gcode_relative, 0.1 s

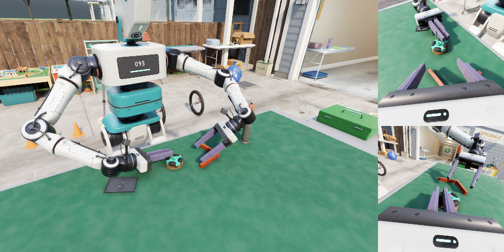R 409 -11 45, -1 99 -17, 100 2 8, 13. L 494 105 55, -32 -70 -64, -91 42 0, 103. Base. Camera 1038 -371 583, -70 53 -48, 59 81 2

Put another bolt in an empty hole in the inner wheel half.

T1 G91 G1 X0.1 Y0.0 Z3.0
